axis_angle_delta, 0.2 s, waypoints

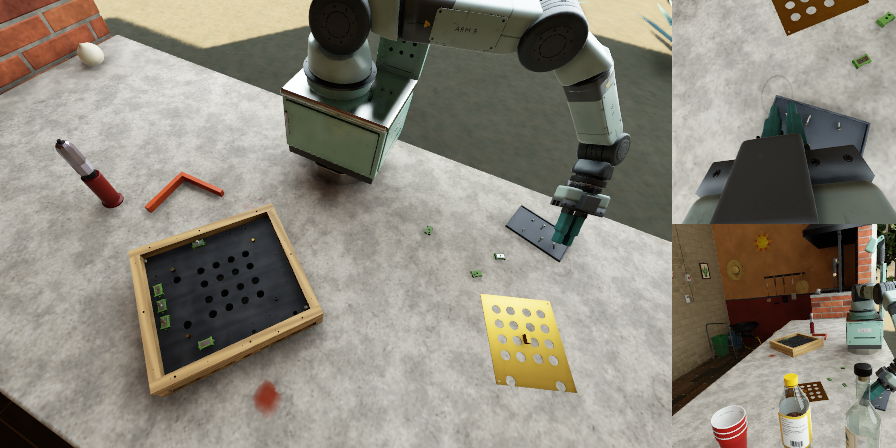R 5 600 37, 68 12 -72, 17 -99 0, 11. Camera 604 231 644, -51 -19 -84, -44 89 6

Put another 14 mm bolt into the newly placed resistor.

position: -0.2 -0.1 -0.4; rotation: 0.12 -0.99 0.00 4.5
